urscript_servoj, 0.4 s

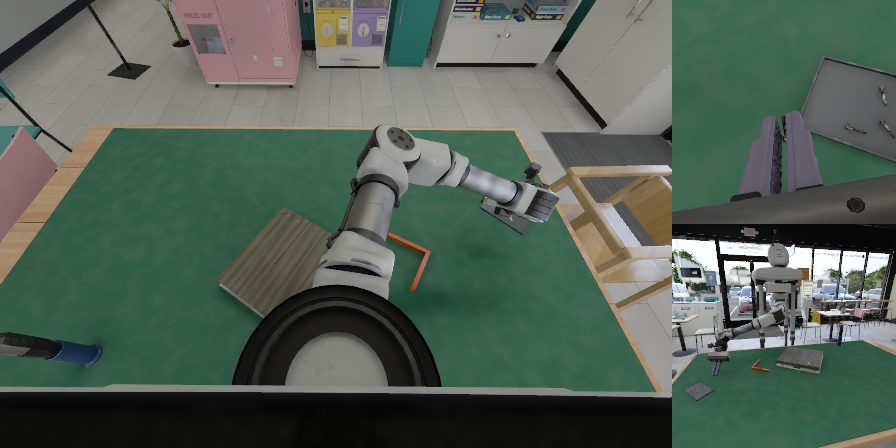R joints 9 87 110 87 139 72 -100, 729 -466 93, 67 -17 -72, -24 -97 0, 6. Torso joints 690. Base. Camera 239 0 707, 53 0 -85, 1 -100 0
servoj([0.1587, 1.5151, 1.9171, 1.5270, 2.4261, 1.2485, -1.7457])
rq_move(241)
set_torso([0.690])
set_base([0.000, 0.000, 0.0000])

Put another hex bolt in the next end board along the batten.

servoj([-0.1022, 1.5653, 1.8884, 1.7558, 2.2072, 1.2074, -1.5705])
rq_move(255)
set_base([0.000, 0.000, 0.0001])
